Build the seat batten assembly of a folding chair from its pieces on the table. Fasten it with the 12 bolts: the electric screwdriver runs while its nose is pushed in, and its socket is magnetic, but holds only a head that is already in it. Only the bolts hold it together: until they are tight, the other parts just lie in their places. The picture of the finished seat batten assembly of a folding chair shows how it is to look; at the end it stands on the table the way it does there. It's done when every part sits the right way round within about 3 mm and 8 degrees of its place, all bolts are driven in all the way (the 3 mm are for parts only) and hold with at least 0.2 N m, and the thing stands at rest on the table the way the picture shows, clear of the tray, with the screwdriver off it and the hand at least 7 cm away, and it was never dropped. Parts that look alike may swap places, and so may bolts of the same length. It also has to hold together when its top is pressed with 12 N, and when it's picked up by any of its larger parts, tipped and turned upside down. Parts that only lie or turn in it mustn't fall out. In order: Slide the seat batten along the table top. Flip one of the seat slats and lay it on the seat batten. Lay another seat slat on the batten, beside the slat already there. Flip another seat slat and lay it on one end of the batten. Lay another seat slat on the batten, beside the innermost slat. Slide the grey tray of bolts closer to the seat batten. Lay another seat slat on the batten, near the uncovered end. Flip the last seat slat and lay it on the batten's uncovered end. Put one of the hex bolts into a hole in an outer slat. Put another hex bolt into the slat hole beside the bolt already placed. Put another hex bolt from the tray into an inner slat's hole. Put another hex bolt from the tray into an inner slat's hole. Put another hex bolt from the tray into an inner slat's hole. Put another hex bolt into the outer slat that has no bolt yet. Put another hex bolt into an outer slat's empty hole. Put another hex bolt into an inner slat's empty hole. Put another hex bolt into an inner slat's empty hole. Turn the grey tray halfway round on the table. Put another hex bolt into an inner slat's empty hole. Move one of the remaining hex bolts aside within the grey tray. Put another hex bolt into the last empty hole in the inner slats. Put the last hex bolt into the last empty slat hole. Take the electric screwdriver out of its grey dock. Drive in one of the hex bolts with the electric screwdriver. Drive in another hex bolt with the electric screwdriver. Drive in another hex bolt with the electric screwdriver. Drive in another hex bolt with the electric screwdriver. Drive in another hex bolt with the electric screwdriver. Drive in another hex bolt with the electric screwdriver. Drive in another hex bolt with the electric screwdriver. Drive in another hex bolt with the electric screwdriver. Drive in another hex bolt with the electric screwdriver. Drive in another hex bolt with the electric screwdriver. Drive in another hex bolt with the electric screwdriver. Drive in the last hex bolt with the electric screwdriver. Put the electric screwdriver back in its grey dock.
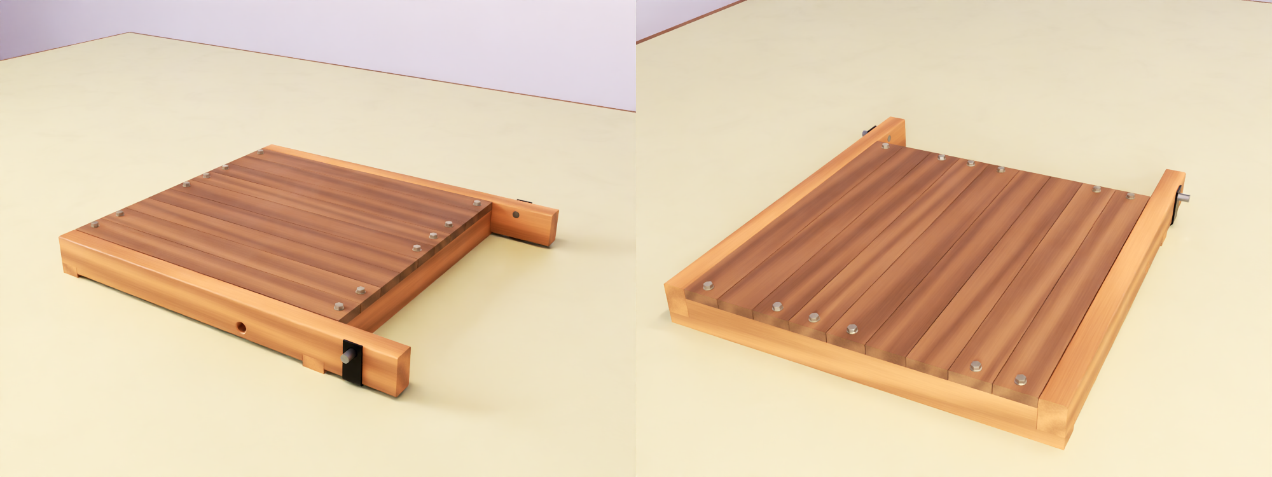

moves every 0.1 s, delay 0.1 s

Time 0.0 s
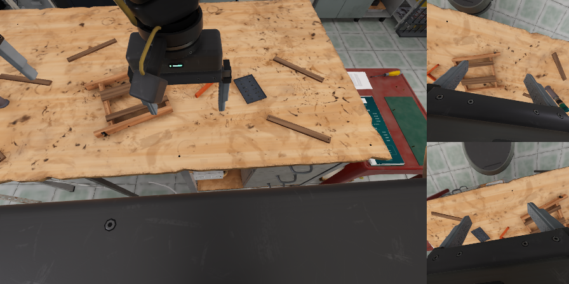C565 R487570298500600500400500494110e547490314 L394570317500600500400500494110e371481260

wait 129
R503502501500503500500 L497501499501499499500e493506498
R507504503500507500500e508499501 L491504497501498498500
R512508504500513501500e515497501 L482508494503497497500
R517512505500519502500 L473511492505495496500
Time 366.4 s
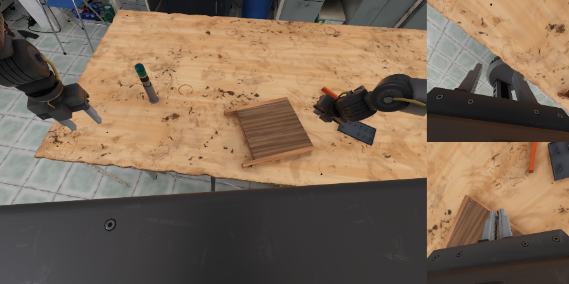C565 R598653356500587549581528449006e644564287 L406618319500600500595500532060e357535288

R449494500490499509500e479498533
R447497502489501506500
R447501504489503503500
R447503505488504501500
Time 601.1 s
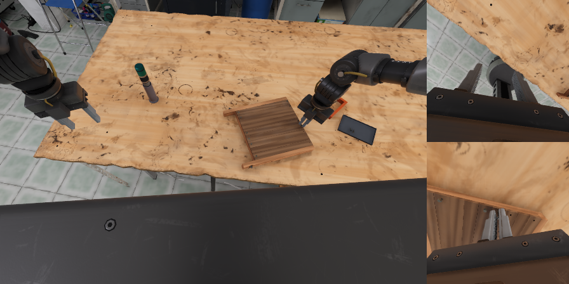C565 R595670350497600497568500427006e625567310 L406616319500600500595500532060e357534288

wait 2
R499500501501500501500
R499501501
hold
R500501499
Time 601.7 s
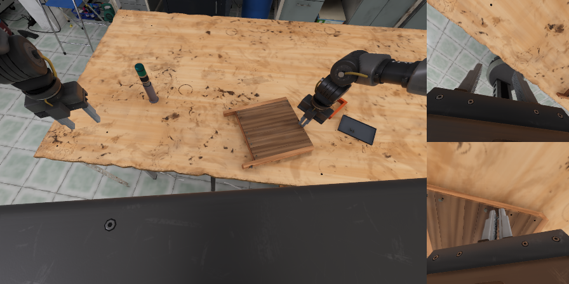C565 R595671351496600498568501427006e625567310 L406616319500600500595500532060e357534288

R499502499
hold
R499502499499500500500
R500501499497500503500
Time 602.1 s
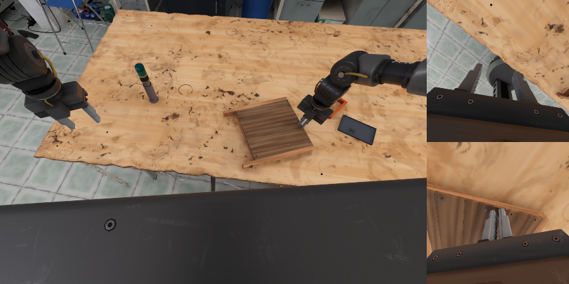C565 R594671350496600498568501427006e625567310 L406616319500600500595500532060e357534288

R500501499494500506500
R500501500490500510500
R501502500488499513500
R501502500487500514500
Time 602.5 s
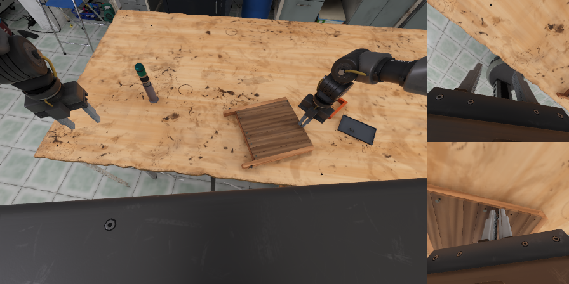C565 R594671350486598487568501427006e622569312 L406616319500600500595500532060e356534288

R501501500488500512500
R500500501493500507500
hold
hold
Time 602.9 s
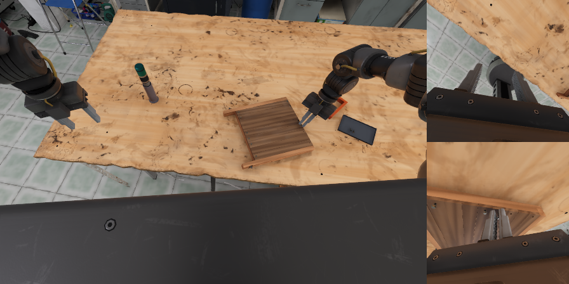C565 R595672350471592475568501427006e615571316 L406616319500600500595500532060e357534288

hold
hold
hold
R500501500
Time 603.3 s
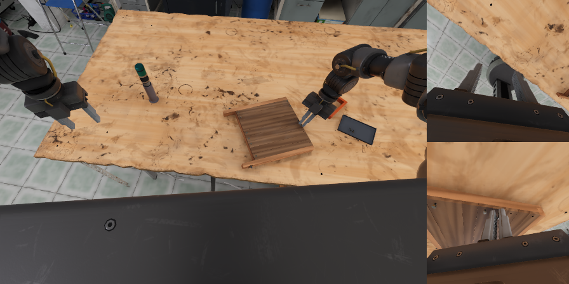C565 R595671351472593475568501427006e615571317 L406616319500600500595500532060e357534288

R500502500
R499503500
hold
R500500500
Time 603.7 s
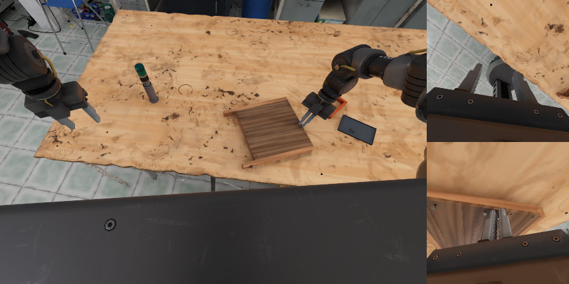C565 R595672351472593475568501427006e615572317 L406616319500600500595500532060e357534288

hold
hold
hold
hold
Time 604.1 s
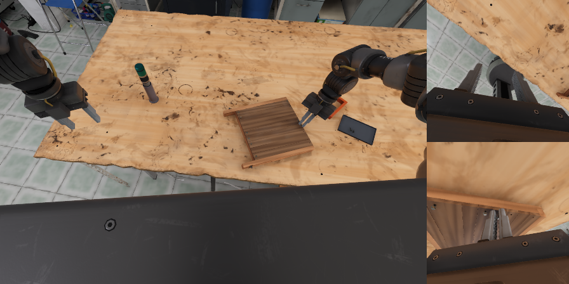C565 R595672351472593475568501427006e615572317 L406616319500600500595500532060e357534288

hold
R500500500500500500515
R500500500500500500507
hold
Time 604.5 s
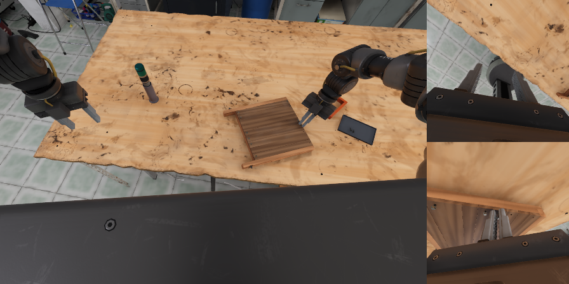C565 R595672351472593475568501427013e615572317 L406616319500600500595500532060e357534288

hold
hold
hold
hold
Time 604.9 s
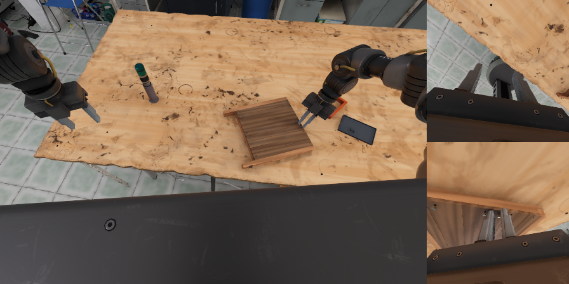C565 R595672351472593475568501427013e615572317 L406616319500600500595500532060e357534288

hold
hold
hold
hold
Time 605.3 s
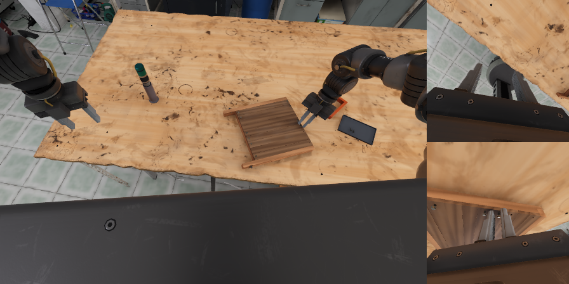C565 R595672351472593475568501427013e615572317 L406616319500600500595500532060e357534288

hold
hold
hold
hold
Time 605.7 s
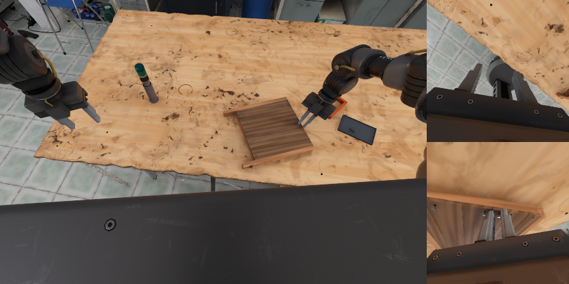C565 R595672351472593475568501427013e615572317 L406616319500600500595500532060e357534288

hold
hold
hold
hold
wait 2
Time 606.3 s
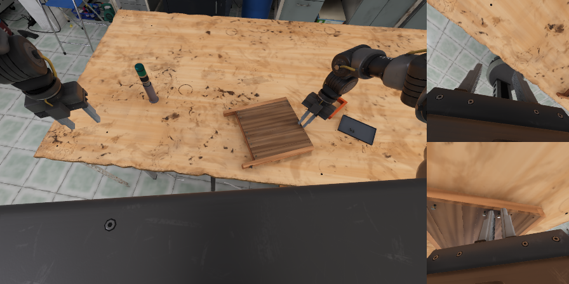C565 R595672351472593475568501427013e615572317 L406616319500600500595500532060e357534288

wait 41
R500498500
R500495500
R503491500502499499500
R509486500506496498500
R518483500511493497500
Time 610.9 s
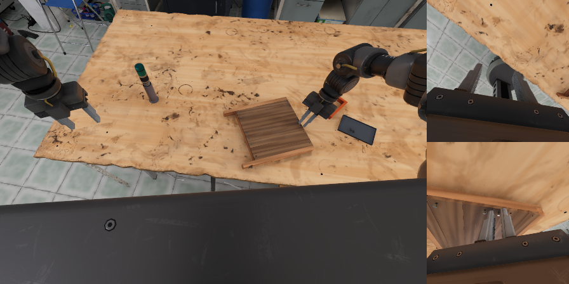C565 R596670351473593476569502428013e619569314 L406616319500600500595500532060e357534288

R528483500516489496500
R536484500520485494500
R541486500524483493500
R543490500527482492500
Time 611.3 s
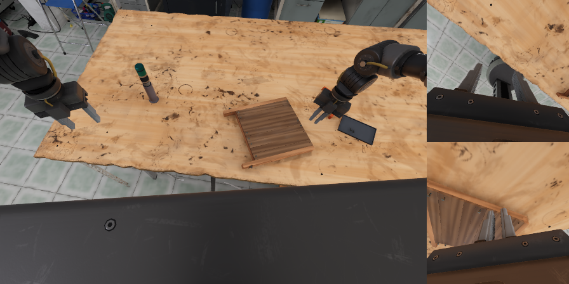C565 R608663351483598496581512443013e636561300 L406616319500600500595500532060e357534288

R543495499527482492500
R543499500527481492500
R541503501527482493500
R542506502527482493500
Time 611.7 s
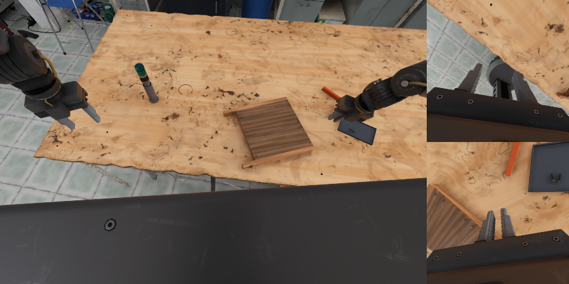C565 R626661351491595531595518473013e649559279 L406616319500600500595500532060e356534288

R543510501528482492500
R543513499528482492510
R540516497526482493500
R536518496523484493515
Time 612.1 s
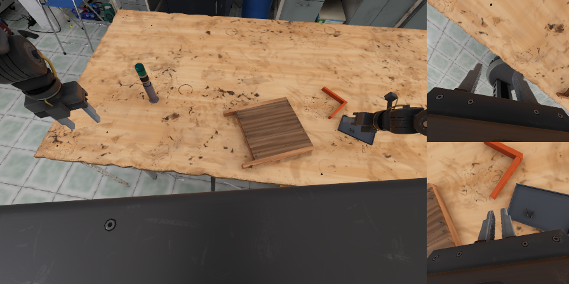C565 R641664351489581558599513500017e653562268 L406616319500600500595500532060e357534288

R527517497519488494500
R518516496513491496500
R508513498507494498500e491522508
R502509499
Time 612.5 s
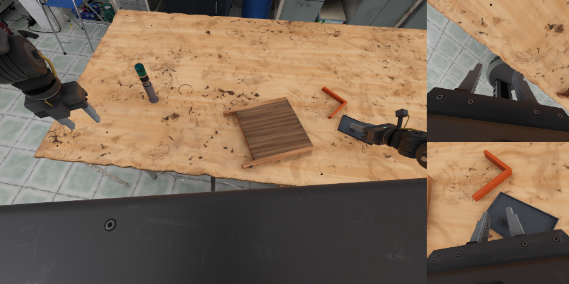C565 R653672349482563575598501522032e650574268 L406616319500600500595500532060e356534288

R499505500502500500500
R500502499501500500505
hold
hold
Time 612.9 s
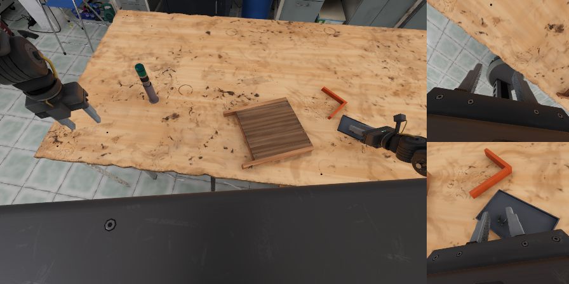C565 R654674350482562577597500523032e649576269 L406616319500600500595500532060e357535288

hold
R500500500500500500497
hold
hold
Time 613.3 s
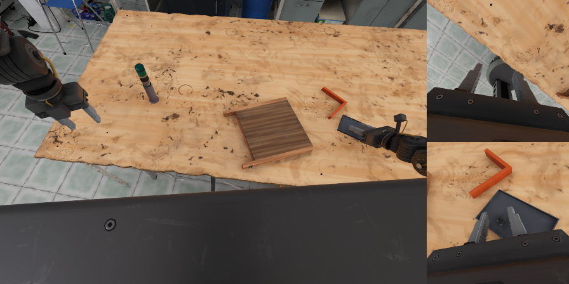C565 R654674349482562577597500523034e649576269 L406616319500600500595500532060e357535288

hold
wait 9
R500500500500500500492
R499501502
R499503504500500500488
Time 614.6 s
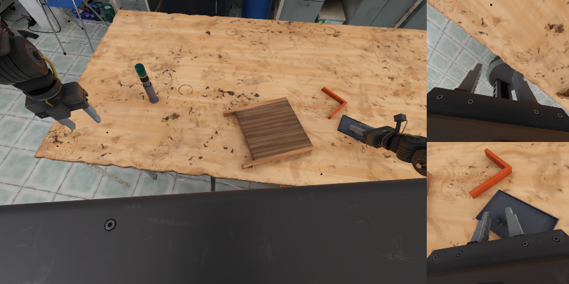C565 R654674350482562577597500523026e649577270 L406616319500600500595500532060e357535288

R499504504500499500500
R500503503500499500493
R499503504500499500500
R499503504
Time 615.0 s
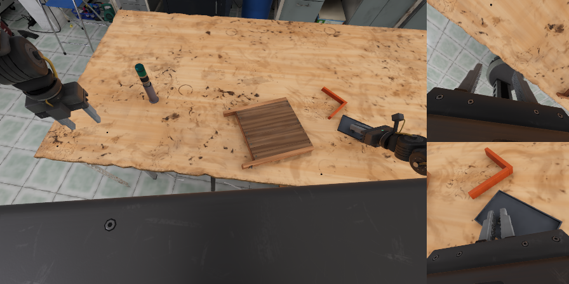C565 R653675351481562576597500524011e647579271 L406616319500600500595500532060e357535288

R498504503
R499504502
R500504502
R500504501500499500503
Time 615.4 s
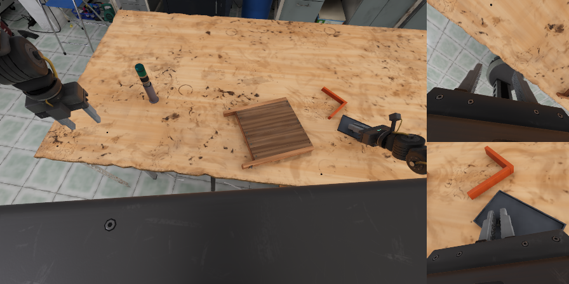C565 R653677352480562576597500525011e647580272 L406616319500600500595500532060e357535288

R500505500
R501505500
R501505500500500500495
R501504500
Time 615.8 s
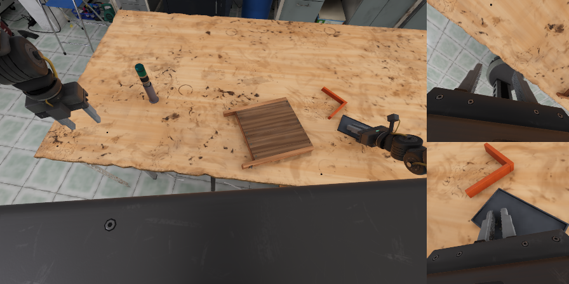C565 R653679353480562576597500525014e645583273 L406616319500600500595500532060e357535288

R500500499
hold
R500500500
hold
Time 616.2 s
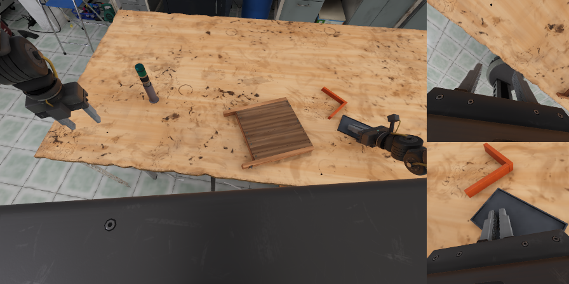C565 R654679353480562576597500525008e645583272 L406616319500600500595500532060e357535288

hold
hold
R500500500500500500492
hold
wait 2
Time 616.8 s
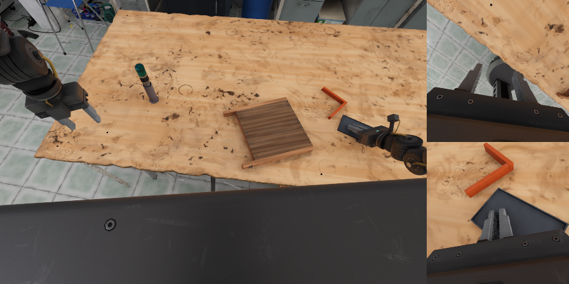C565 R653679353480562576597500525002e645583273 L406616319500600500595500532060e357535288

hold
hold
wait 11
R500498500
R500496500500501500500
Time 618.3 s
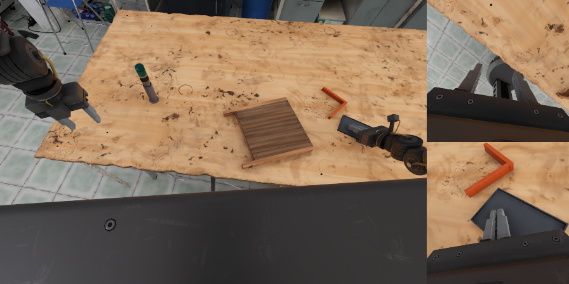C565 R653679353480562576597500525002e645583272 L406616319500600500595500532060e357535288

R503493500500504500500
R508490500500508500500
R515489499500514500500
R521490498500521500500
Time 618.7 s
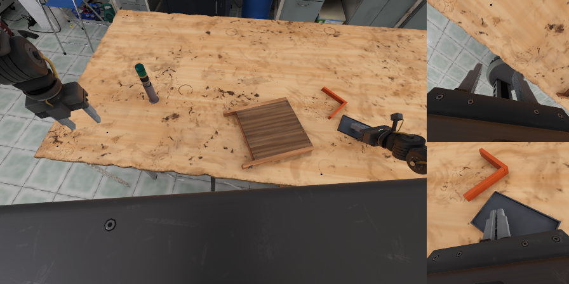C565 R656675352489562578599501514002e648578270 L406616319500600500595500532060e357535288

R526492498500527500500
R529495497500531500500
R529498496500531499500
R528500495499529499500
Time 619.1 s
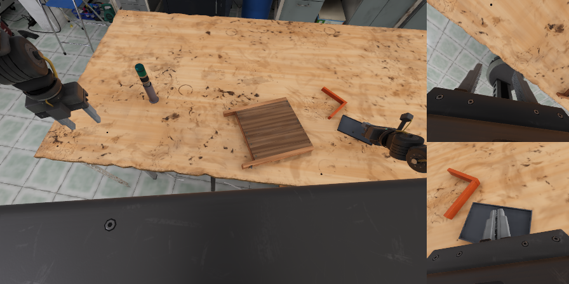C565 R668673351521562576596501473002e650575268 L406616319500600500595500532060e357535288

R522503496499524500500
R515506497500518500500
R508508498500511500500
R503508499
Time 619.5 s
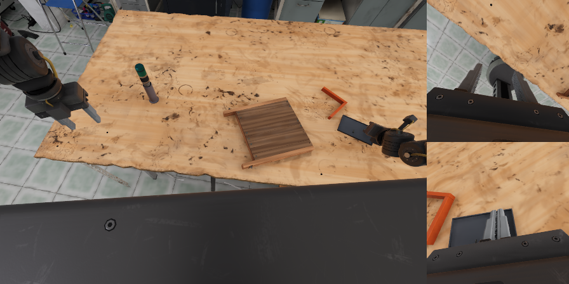C565 R675675350540562567586501448002e649577270 L406616319500600500595500532060e357535288

R501505500
hold
hold
hold
hold
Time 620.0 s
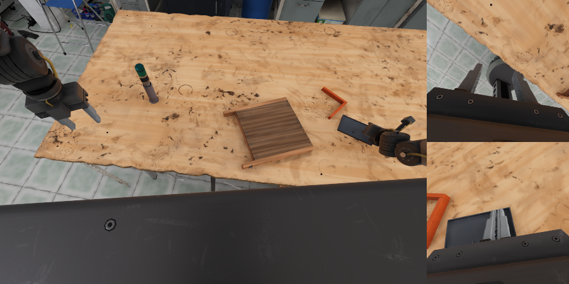C565 R675677350541562567585501447002e648578271 L406616319500600500595500532060e357535288

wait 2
R500502500
R500503500
R500504500
R500504500
R500504500
